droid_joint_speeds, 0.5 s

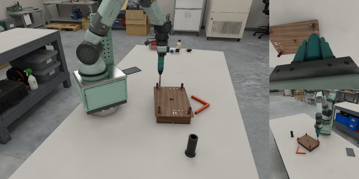R joints -58 27 29 119 -22 40 40, 63 374 239, 2 0 -100, -88 48 -2, 36. Camera 920 -245 697, -76 39 -52, 46 89 -2

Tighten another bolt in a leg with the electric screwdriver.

[-0.01, 0.02, -0.01, 0.01, -0.02, -0.03, 0.01, 1.00]
